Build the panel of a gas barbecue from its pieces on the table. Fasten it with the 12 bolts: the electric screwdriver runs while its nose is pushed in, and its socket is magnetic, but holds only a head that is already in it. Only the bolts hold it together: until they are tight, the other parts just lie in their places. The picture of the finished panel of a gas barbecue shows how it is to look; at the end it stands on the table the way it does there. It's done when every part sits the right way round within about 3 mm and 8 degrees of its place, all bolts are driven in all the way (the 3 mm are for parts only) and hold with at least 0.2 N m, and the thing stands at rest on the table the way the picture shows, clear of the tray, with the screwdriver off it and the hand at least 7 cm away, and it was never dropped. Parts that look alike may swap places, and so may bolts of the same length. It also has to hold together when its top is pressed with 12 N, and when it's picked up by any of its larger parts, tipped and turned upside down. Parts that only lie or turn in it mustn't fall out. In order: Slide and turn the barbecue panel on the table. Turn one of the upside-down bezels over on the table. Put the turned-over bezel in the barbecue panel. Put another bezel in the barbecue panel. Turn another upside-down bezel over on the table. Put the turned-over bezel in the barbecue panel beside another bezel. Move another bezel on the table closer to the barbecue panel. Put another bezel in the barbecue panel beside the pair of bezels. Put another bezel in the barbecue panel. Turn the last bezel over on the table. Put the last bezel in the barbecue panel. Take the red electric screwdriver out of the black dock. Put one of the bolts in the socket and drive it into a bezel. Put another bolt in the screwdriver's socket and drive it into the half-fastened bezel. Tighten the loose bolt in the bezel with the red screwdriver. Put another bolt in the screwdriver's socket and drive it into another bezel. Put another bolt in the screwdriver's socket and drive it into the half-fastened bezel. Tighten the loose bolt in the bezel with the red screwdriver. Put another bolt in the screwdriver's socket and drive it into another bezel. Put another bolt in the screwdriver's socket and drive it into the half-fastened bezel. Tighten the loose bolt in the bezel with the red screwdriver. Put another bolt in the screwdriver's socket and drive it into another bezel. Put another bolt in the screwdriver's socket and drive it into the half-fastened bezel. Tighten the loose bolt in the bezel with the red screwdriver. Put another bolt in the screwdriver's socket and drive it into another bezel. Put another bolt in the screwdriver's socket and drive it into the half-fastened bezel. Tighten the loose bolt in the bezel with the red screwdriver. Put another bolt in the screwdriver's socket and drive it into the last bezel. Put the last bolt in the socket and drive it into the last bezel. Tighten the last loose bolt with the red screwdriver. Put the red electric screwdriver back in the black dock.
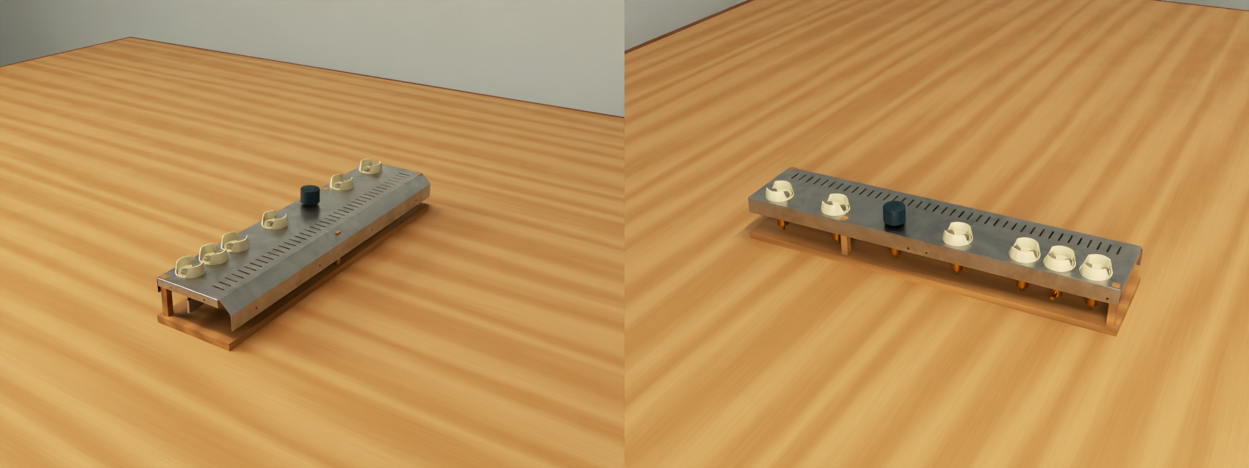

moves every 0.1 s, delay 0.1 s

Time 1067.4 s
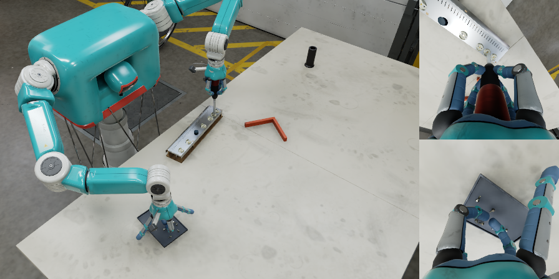C544 R470768425504600494448507585004t500491612i594500610m500508611r407500611e396709431 L509732557499600501422498562022t500519621i518500620m500483620r482500621e525653622

Li470505479m503526483r529505480
Li470505479m503526483r529505480
Li470505479m503526483r529505480
Li470505479m503526483r529505480
Li470505479m503526483r529505480
Li470505479m503526483r529505480
Li470505479m503526483r529505480
Li470505479m503526483r529505480
Li470505479m503526483r529505480
Li470505479m503526483r529505480
Li470505479m503526483r529505480
Li470505479m503526483r529505480
Li470505479m503526483r529505480
Li470505479m503526483r529505480
Li470505479m503526483r529505480
Li470505479m503526483r529505480
Li470505479m503526483r529505480
Li470505479m503526483r529505480
Li470505479m503526483r529505480
Li470505479m503526483r529505480
Li470505479m503526483r529505480
Li470505479m503526483r529505480
Li470505479m503526483r529505480
Li470505479m503526483r529505480
Li470505479m503526483r529505480
Li470505479m503526483r529505480
Li470505479m503526483r529505480
Li470505479m503526483r529505480
Li470505479m503526483r529505480
Li470505479m503526483r529505480
Li470505479m503526483r529505480
Li470505479m503526483r529505480
Li470505479m503526483r529505480
Li470505479m503526483r529505480
Li470505479m503526483r529505480
Li470505479m503526483r529505480
